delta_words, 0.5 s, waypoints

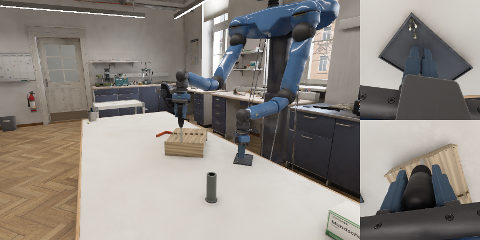R -3 251 1174, -7 98 -17, -91 1 41, 36. L 329 466 1094, 0 100 0, -14 0 99, 7. Base. Camera 501, 0 23 97, 100 2 0

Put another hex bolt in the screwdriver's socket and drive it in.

R left 1 down 9 tipaway 0 close 9 L left 1 down 1 near 1 tipaway 0 open 2
